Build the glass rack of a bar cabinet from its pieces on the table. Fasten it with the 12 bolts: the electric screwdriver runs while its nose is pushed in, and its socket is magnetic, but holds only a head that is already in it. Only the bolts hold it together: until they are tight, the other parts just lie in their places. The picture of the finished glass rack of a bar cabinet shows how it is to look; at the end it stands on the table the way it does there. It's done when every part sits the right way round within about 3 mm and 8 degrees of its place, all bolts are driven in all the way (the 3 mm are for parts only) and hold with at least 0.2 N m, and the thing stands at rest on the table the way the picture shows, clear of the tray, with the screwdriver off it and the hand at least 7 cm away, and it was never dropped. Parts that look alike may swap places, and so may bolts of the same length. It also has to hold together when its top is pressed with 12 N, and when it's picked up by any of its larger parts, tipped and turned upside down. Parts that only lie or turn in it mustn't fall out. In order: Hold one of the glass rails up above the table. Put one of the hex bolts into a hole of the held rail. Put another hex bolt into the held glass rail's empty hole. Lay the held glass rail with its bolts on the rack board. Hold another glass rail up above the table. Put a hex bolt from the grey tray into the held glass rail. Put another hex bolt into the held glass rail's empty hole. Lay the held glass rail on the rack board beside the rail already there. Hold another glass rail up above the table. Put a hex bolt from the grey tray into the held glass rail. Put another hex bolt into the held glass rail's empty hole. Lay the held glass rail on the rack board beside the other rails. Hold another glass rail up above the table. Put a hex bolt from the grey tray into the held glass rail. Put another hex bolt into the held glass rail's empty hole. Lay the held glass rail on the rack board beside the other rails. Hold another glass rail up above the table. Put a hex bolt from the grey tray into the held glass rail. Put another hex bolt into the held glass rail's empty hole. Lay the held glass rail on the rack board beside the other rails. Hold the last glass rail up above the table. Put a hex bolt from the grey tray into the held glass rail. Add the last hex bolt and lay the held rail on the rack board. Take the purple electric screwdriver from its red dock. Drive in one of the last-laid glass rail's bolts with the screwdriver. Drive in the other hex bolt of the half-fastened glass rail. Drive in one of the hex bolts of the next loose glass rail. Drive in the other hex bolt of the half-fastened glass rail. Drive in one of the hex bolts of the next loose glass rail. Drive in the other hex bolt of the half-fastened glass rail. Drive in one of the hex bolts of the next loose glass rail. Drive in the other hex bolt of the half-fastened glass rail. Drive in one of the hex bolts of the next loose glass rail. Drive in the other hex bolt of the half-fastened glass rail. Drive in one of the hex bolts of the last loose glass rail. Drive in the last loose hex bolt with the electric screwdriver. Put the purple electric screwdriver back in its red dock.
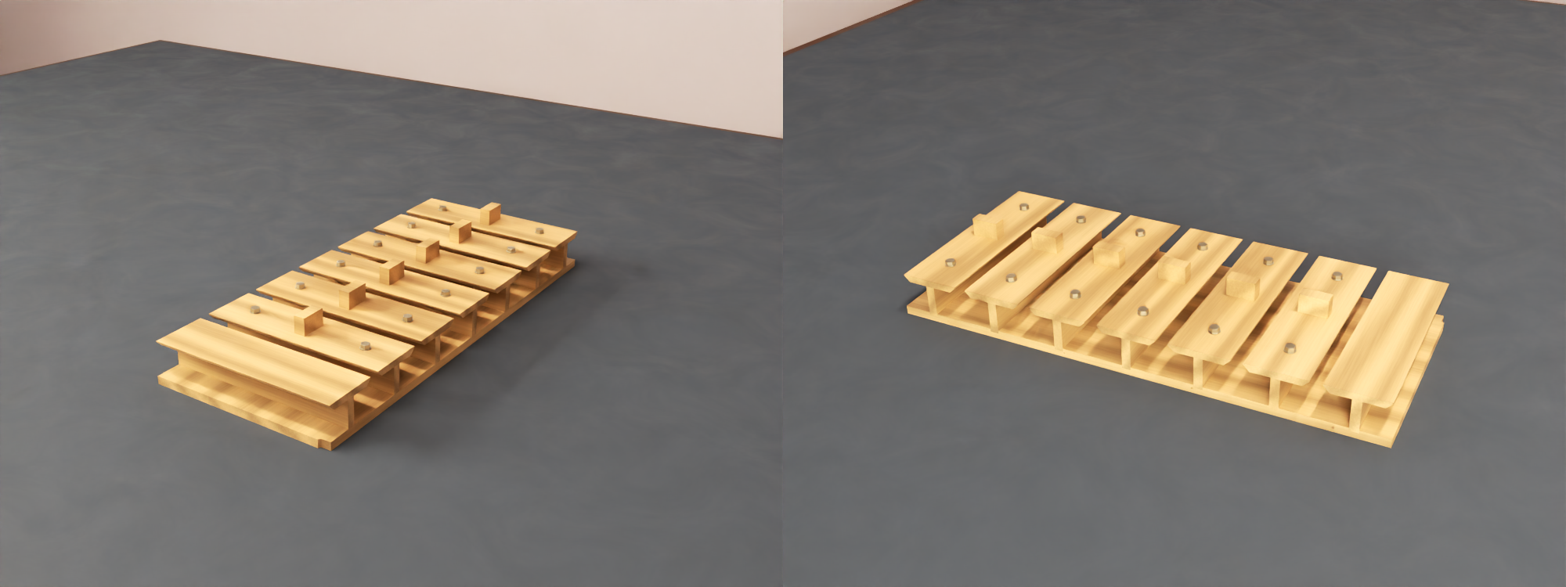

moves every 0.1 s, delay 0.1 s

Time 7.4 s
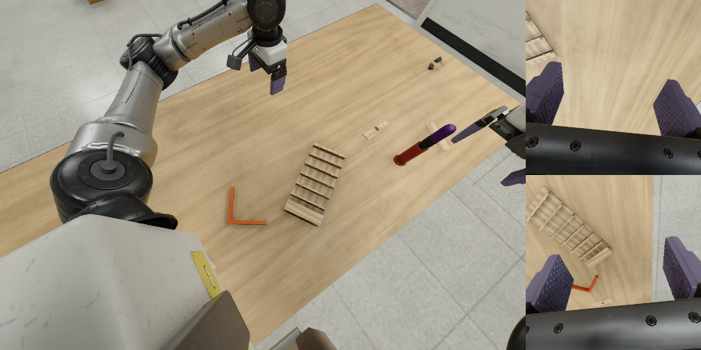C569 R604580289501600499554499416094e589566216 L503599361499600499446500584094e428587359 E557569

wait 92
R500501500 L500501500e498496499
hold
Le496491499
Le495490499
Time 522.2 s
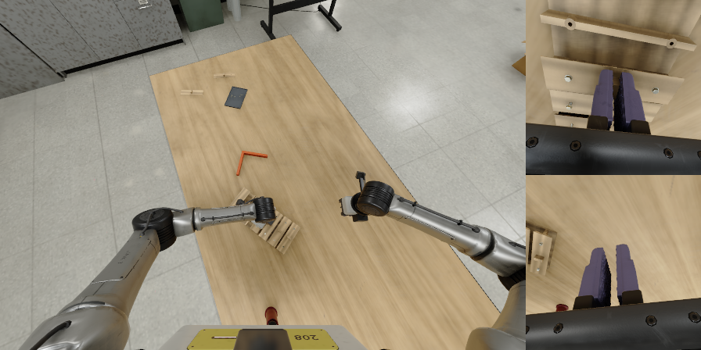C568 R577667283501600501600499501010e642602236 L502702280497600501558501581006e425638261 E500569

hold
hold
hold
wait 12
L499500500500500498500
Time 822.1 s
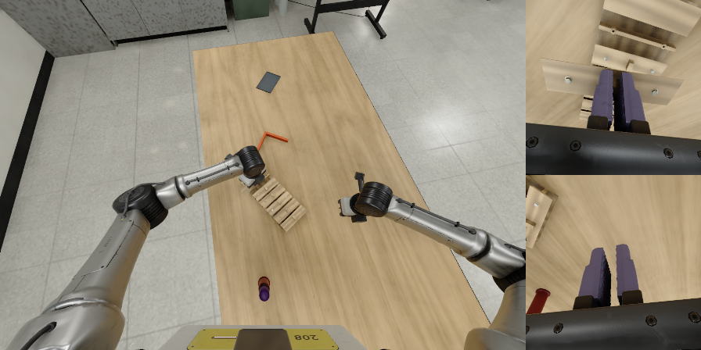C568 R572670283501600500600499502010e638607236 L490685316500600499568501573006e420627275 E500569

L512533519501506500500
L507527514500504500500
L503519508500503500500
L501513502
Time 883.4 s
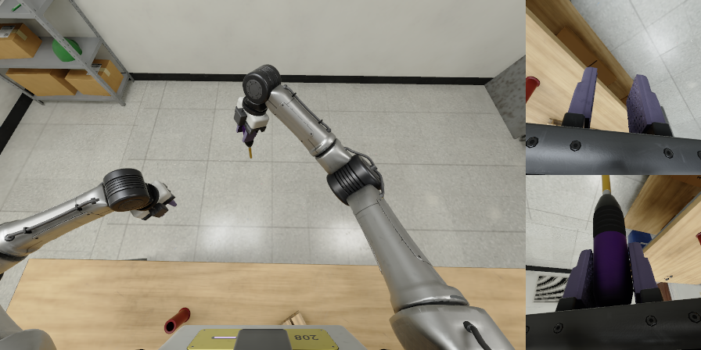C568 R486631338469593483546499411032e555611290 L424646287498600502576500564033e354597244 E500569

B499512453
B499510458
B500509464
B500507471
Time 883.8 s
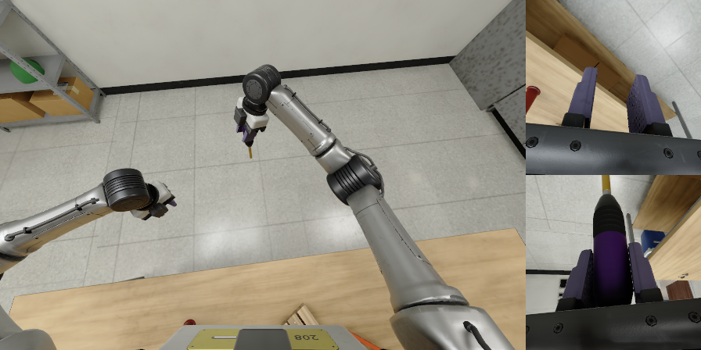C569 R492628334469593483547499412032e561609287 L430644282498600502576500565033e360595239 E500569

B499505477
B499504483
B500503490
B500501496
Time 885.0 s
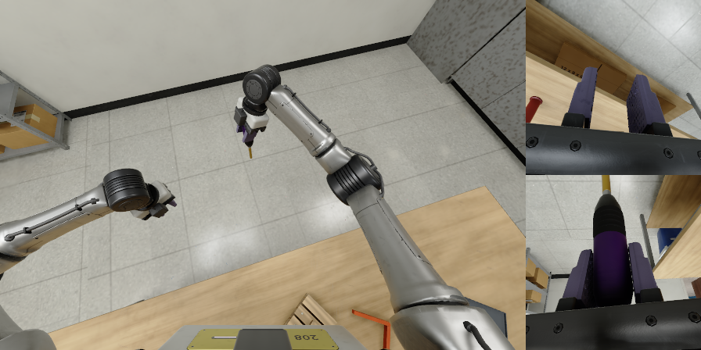C568 R490627336469593483547500412032e560608289 L428642284498600503576500565033e359594241 E500569

B496514447
B494515441
B492516436
R501500499 B491518432
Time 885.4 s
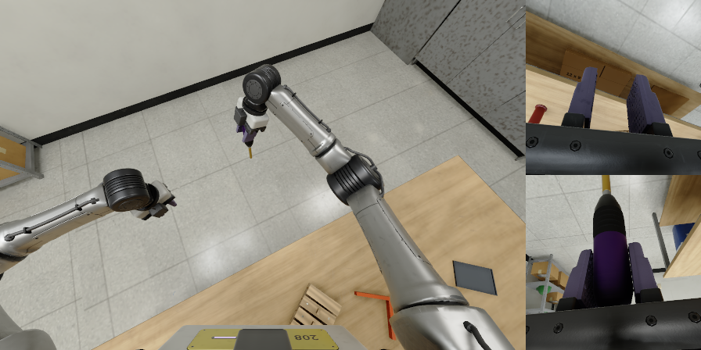C569 R489628334468593483546499411032e558609286 L426644283498600502577500564033e356595241 E500569

B490520428
B488520425
B485521421
B483521418
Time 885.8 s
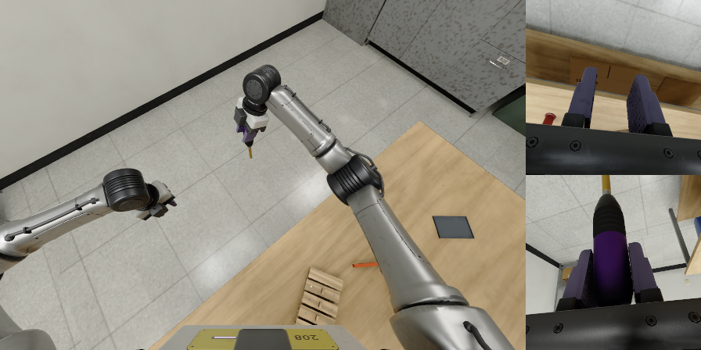C569 R493632333468593484545499411032e562613283 L430648282498600502577500563033e360599241 E500569

B482521416
B480520415
B478520413
B476519412
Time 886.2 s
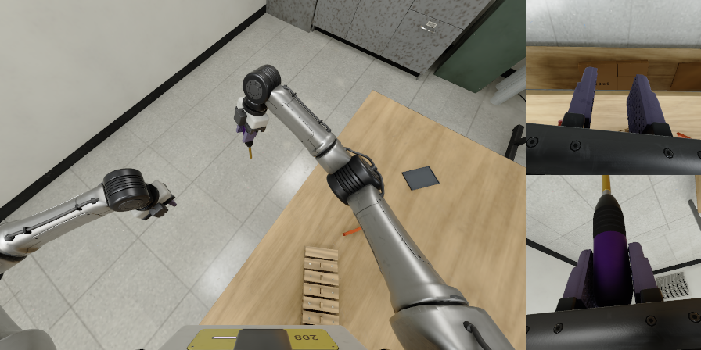C568 R492630330468593484544499410032e559610280 L428645280499600502578500563033e357597239 E500569

B475517412
B474515413
B474513414
B473511415
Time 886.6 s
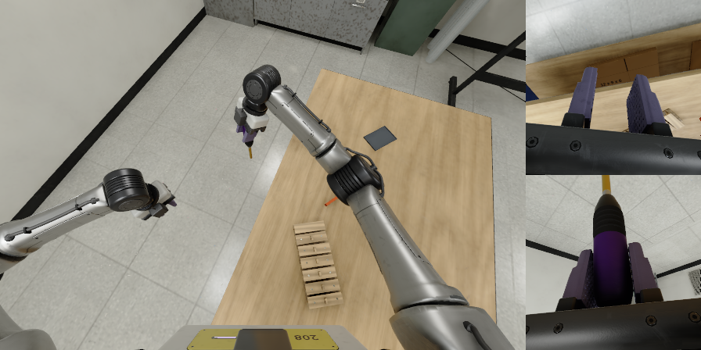C568 R495623333468593484544500410032e563604283 L432639283499600502578500563033e361590242 E500569

B474509417
B474508419
B475506422
B477503425
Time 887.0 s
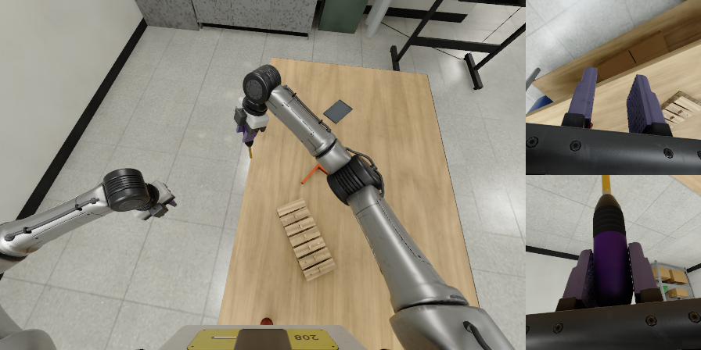C569 R493628334468593484544500410032e561609284 L430644283498600502578500563033e358595243 E500569

B479502429
B480501433
B482500438
B484499443
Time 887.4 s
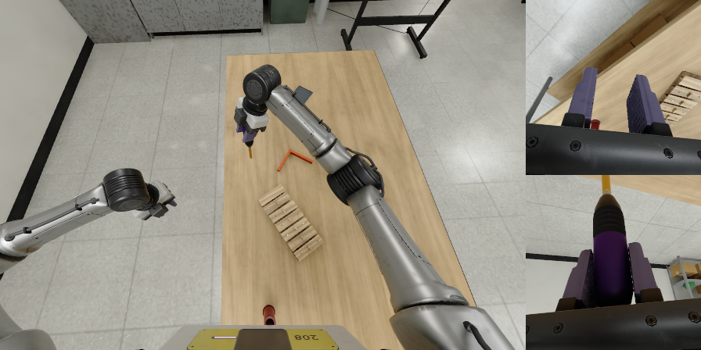C569 R487629333469593483548500412032e555610288 L426645280498600502575500566033e356596234 E500569

B486499448
B488498454
B490498460
B492498466
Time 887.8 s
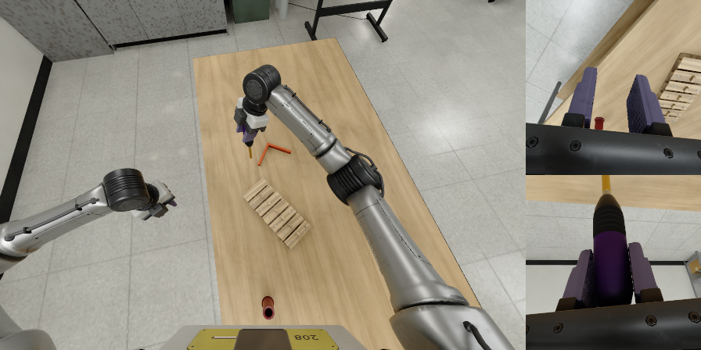C569 R491627334469593483547499412032e560608286 L429643281498600502576500565033e359594238 E500569

B493498472
B495499479
B496499486
B498499493
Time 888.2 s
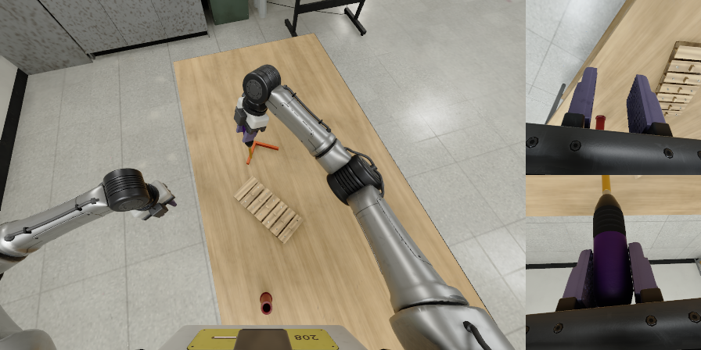C569 R486628334469593482549499413032e556609288 L425644280498600502575500567033e356595236 E500569

hold
hold
hold
hold
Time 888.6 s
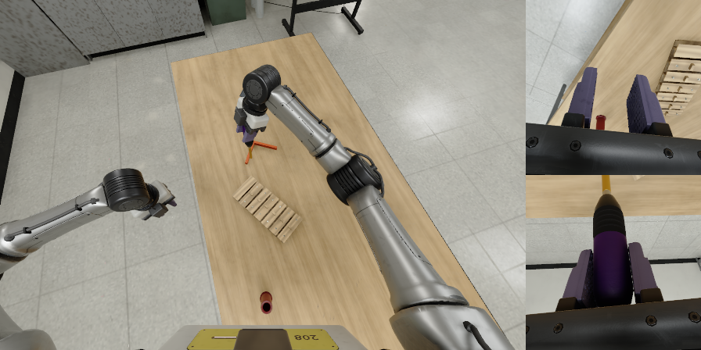C569 R489630333469593482550499413032e560611288 L429646279498600502574500568033e360597234 E500569

hold
hold
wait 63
L501501500499499500466
L503502501496495501500
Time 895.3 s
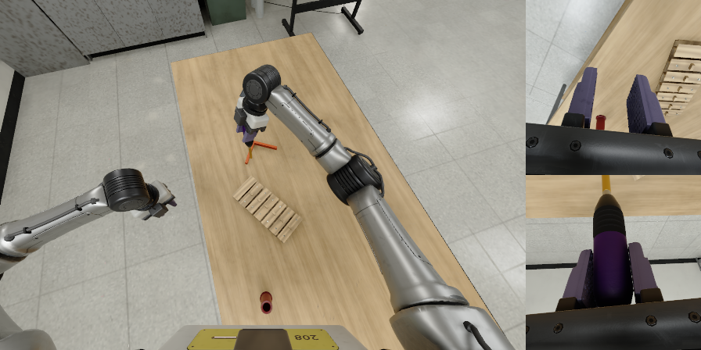C569 R489630333469593482550499413032e560611288 L429646279498600502574500568033e361597234 E500569

L506505502491489503500
L511510502486482505500
L515514502481475508500
L519516504477469512500e530519540
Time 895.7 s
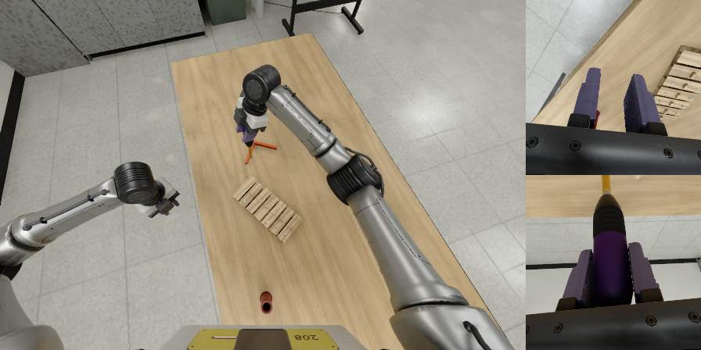C569 R489630333469593482550499413032e560611288 L432649279494599486559515580018e368605243 E500569

L522517505475466517500e532505548
L523516507476466521500e533495550
L524515507477466523500e534491548
L524516508480467525500e536489545
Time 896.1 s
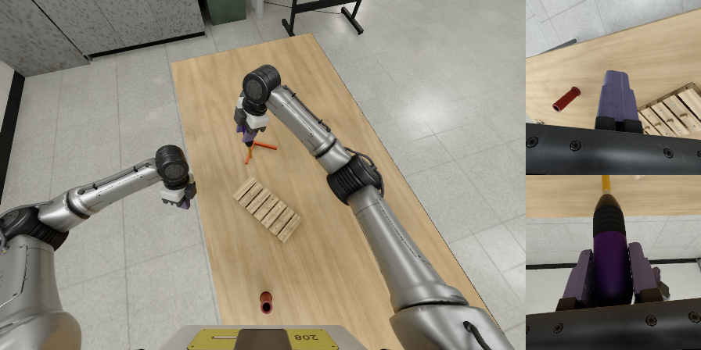C569 R489630333469593482550499413032e560611288 L441656282487584448508553584000e382606263 E500569

R502499499 L525517510482467527500e539488542
R507497498500499500500 L526520512484467529500e542495536
R514497496 L528522512487467530500
R522497492500497500500e527499501 L532524512490467531500
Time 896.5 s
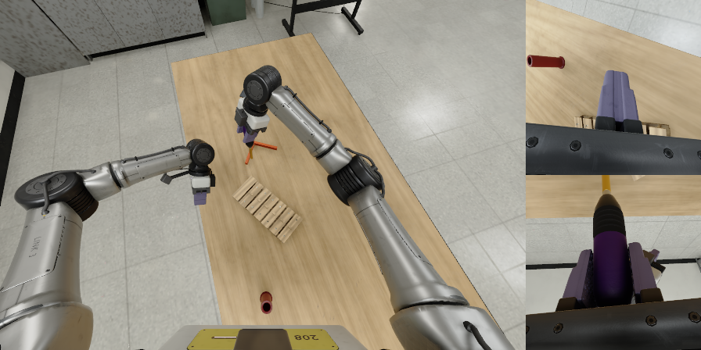C569 R491630333470593482550499414032e562612287 L452665286489561422447563557000e399605278 E500569

R528498487500495500500e537496500 L534526513492466530500
R533498481501493500500e544495498 L535527515494464528500
R531501472500491500500e546494495 L535526516496462526500
R523509465500489499500e539499492 L536527516497459522500
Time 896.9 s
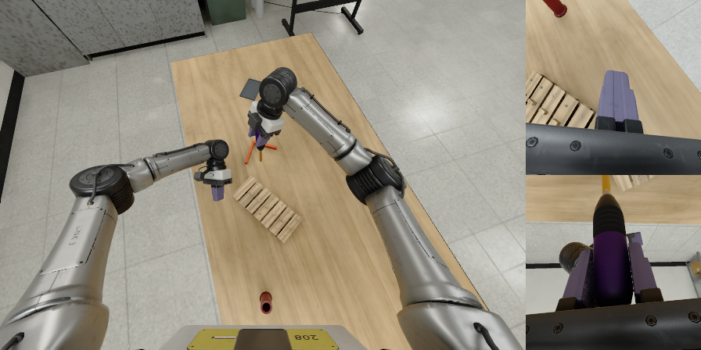C569 R503629326471594480557500418032e580610286 L466675292508550414407535512000e413612281 E500569

R513515461500487499500 L537527517498457518500
R500520461499486500500 L537526519496456514500
R489523463499487500500 L536525519493457509500
R481525468500488500500 L533524517492461504500
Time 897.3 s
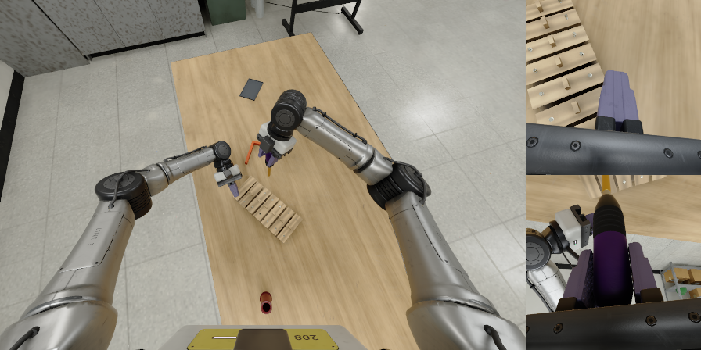C569 R506636310476594475571500430032e586615282 L481686300545551427413509452000e418621278 E500569

R474525471500490500500 L527523513492468501500
R466523476499492501500 L518522509493477499500
R463521481500494501500 L511520506496486499500
R466522487500495500500 L504515504498493499500
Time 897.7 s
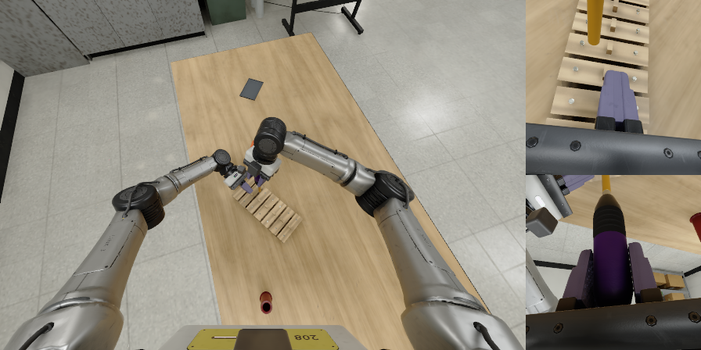C569 R494647299479593471580500440032e576621280 L491695304571544445439500421000e424629273 E500569

R473521492500497500500 L501509502
R481519496500498500500
R487515498
R494511499
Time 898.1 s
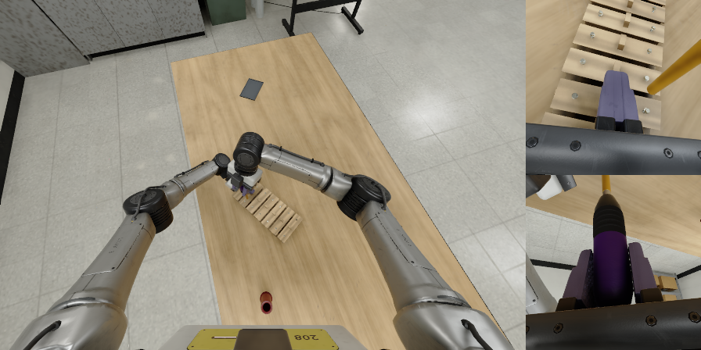C569 R484656295480594471583500444032e568624279 L492699305573543447442499419000e426630272 E500569

R499507500
L500500500
hold
hold
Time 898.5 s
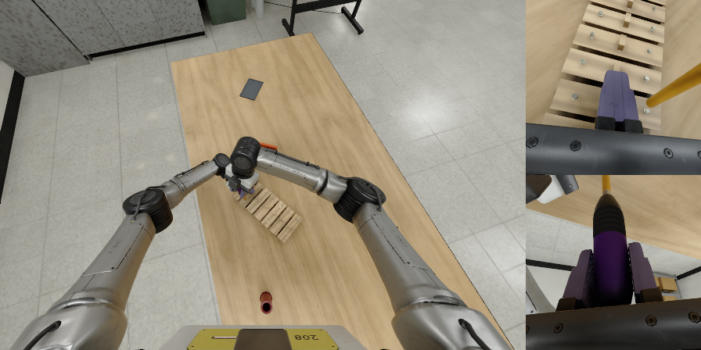C569 R483658295480594471583500444032e567625279 L492698305573543447442499419000e426630272 E500569

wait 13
L499503499
L498506498
L499508498
L500507499
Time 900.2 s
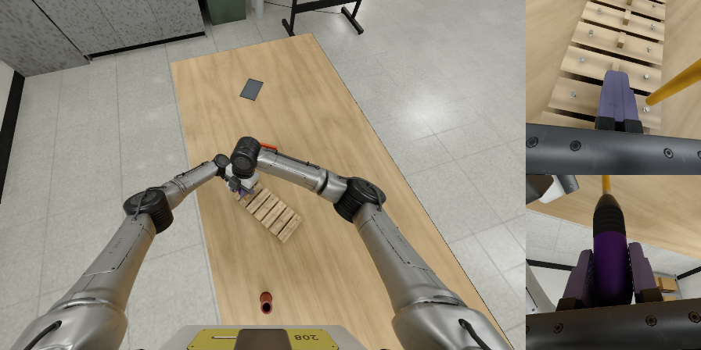C569 R483658295480594471583500444032e567625279 L491700304573543447442499419000e427631271 E500569

L500505500
hold
hold
hold
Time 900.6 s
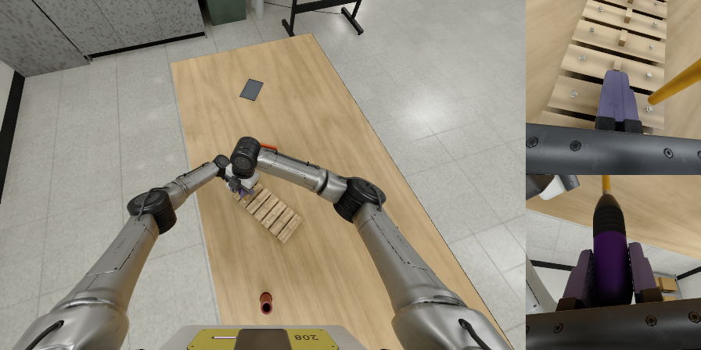C569 R483658295480594471583500444032e567625278 L492701305574542447442500419000e428631271 E500569

hold
hold
hold
hold
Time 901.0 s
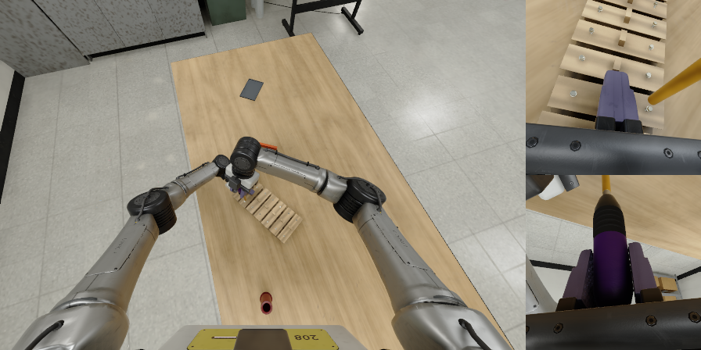C569 R483658295480594471583500444032e567625278 L492701305574542447442500419000e428631271 E500569

hold
hold
hold
hold
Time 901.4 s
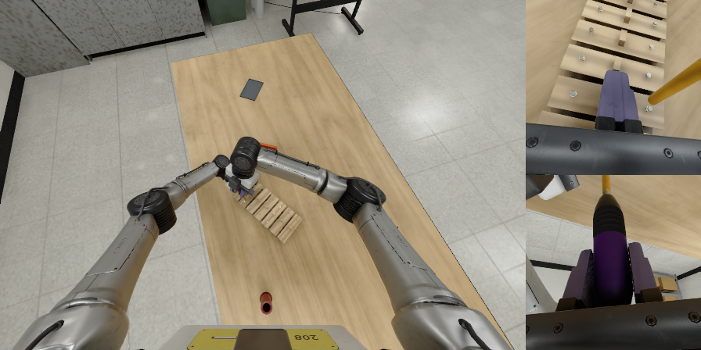C569 R483658295480594471583500444032e567625278 L492701305574542447442500419000e428631271 E500569

hold
hold
hold
hold
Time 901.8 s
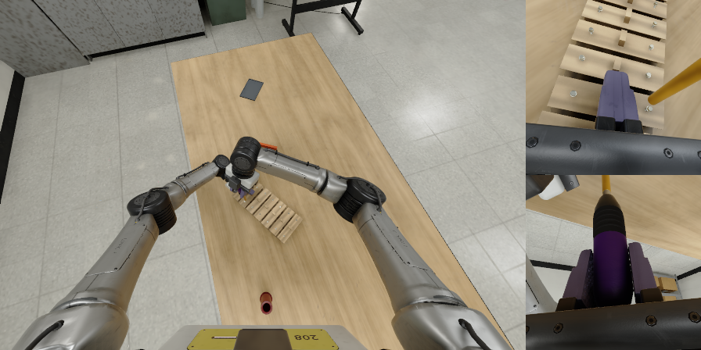C569 R483658295480594471583500444032e567625279 L492701305574542447442500419000e428631271 E500569

hold
hold
hold
hold
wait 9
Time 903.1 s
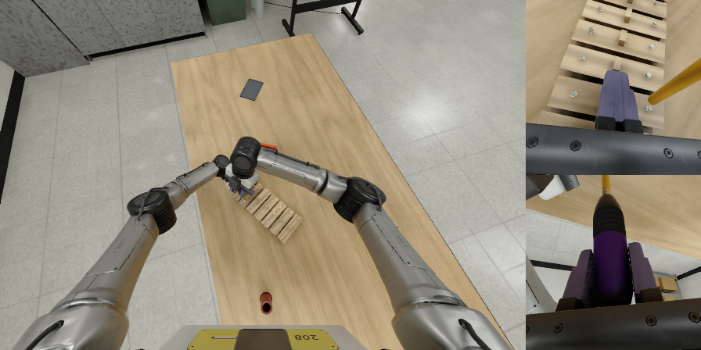C569 R483658295480594471583500444032e567625279 L492701305574542447442500419000e428631271 E500569

hold
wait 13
R500500499
R496501495503500498500
R492503490506500496500
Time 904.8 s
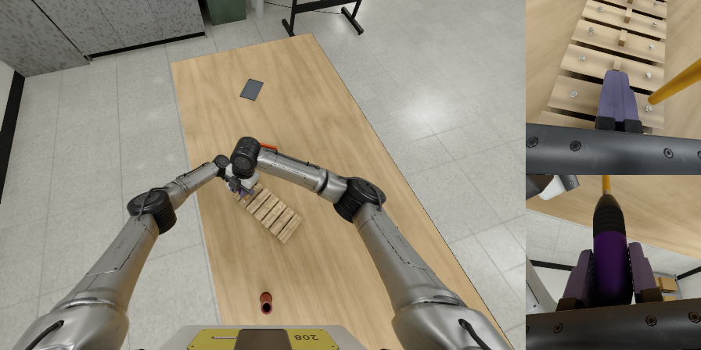C569 R483659295481594472583500443032e567625278 L492701305574542447442500419000e428631271 E500569

R489504487507500495500
R490505487507500495500
R492505489506500496500
R493505491505500496500
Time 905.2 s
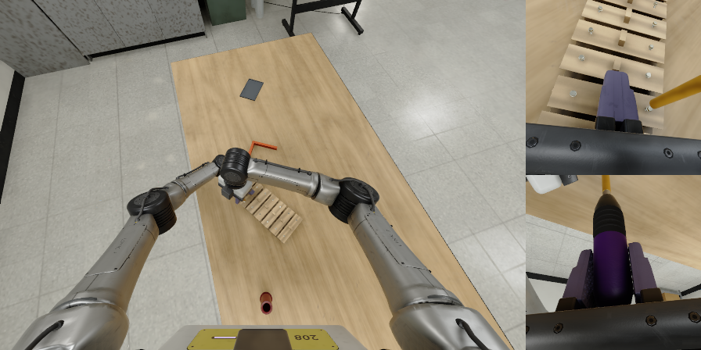C569 R478661290488598482582500443032e563626278 L492701305574542447442500419000e428631271 E500569

R494505492505500496500
R494505493504500497500
R496504494503500498500
R497504495502500498500
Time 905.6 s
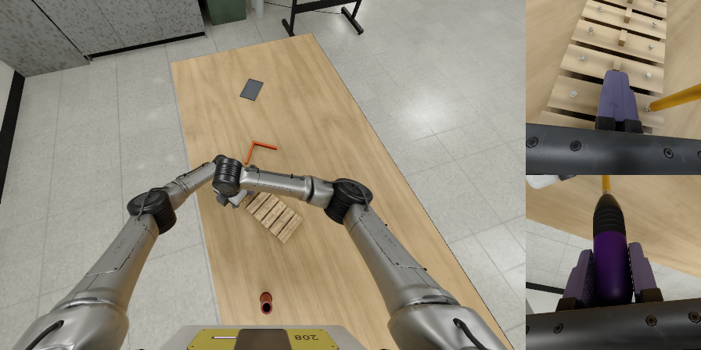C569 R476663287492599488582499443032e559626278 L492701305574542447442500419000e428631271 E500569

R498504497502500499500
R498504498
hold
hold
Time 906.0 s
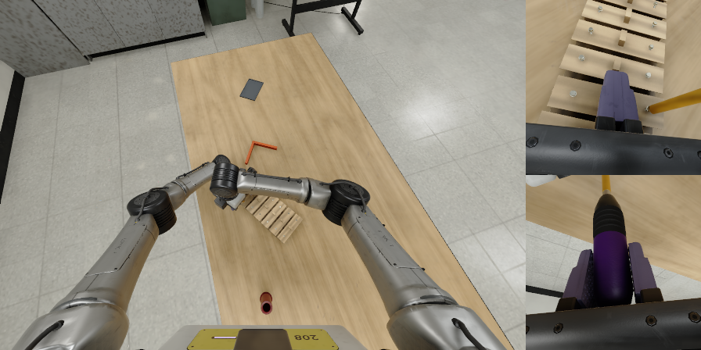C569 R475665286493599489582500443032e559627277 L492701305574542447442500419000e428631271 E500569

hold
hold
Re495516485
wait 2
R500500500501500499500
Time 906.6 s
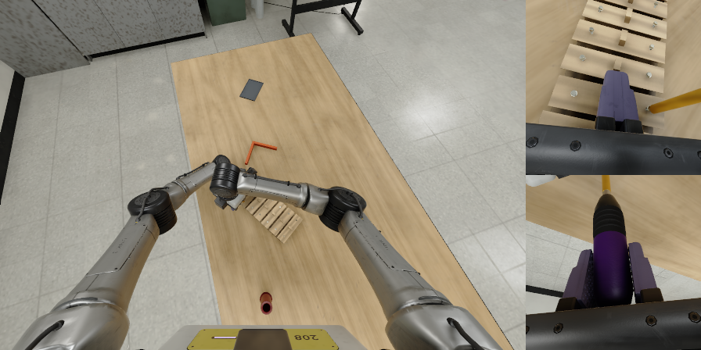C569 R475665286493599489582500443032e557631273 L492701305574542447442500419000e428631271 E500569

hold
R500499499
hold
hold
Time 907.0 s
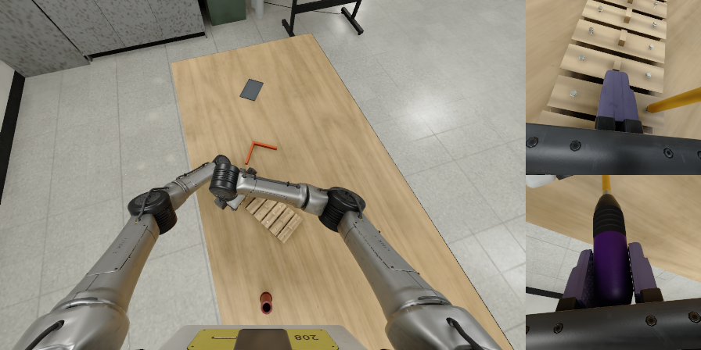C569 R475665286494599490582499443032e557631274 L492701305574542447442500419000e428631271 E500569

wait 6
R500500499
R500501499
R501502500
R501502500
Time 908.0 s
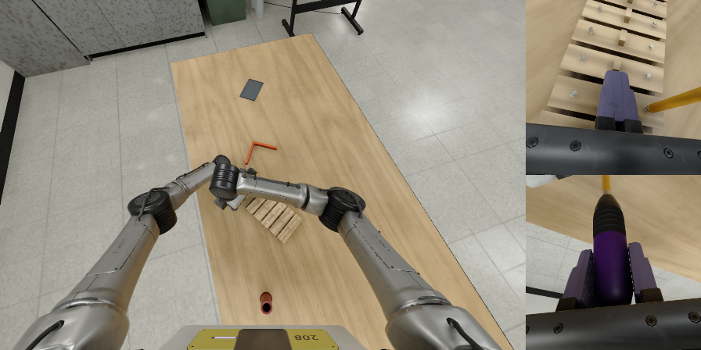C569 R475665286494599490582499443032e557631274 L492701305574542447442500419000e428631271 E500569

R501502500
R500503500
R500503500
R500504500
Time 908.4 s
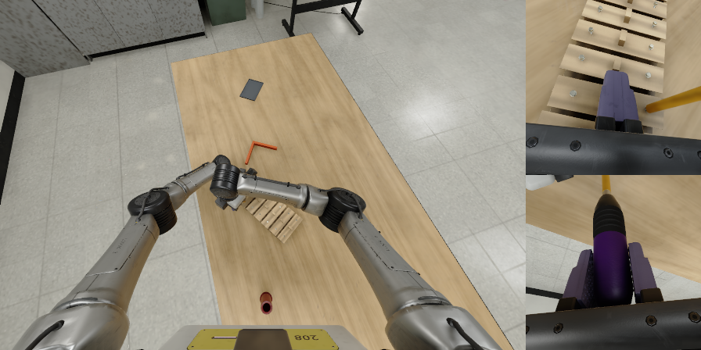C569 R476666287494599490582499443032e557631273 L492701305574542447442500419000e428631271 E500569

hold
R501503500
R502502501499500502500
R503501503498500502500
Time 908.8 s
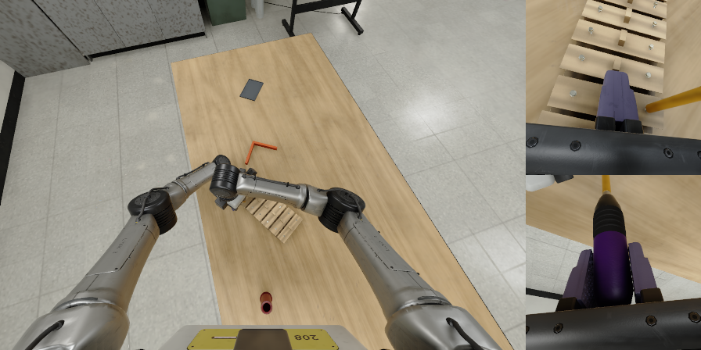C569 R476667287494599489582499443032e558631273 L492701305574542447442500419000e428631271 E500569

R504501504498500502500
R504501504498500503500
R504501504498500503500
R503502504498500502500
